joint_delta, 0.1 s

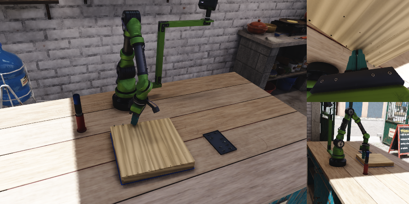R joints -4 12 -5 133 -26 51 126, 262 -39 64, -14 -16 -98, 76 -65 0, 6. Camera 1088 -319 751, -76 35 -55, 39 92 5

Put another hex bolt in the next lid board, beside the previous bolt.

R501501500503502494501494
